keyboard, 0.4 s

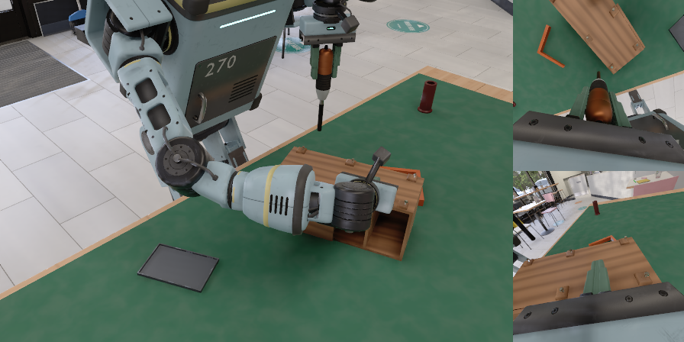R 243 588 788, 40 38 83, 90 0 -44, 0. L 147 424 977, 0 100 1, -99 0 -15, 33. Base. Camera 752, 0 58 82, 100 1 0

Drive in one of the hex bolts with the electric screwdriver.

L> a34 f18 s34 x10
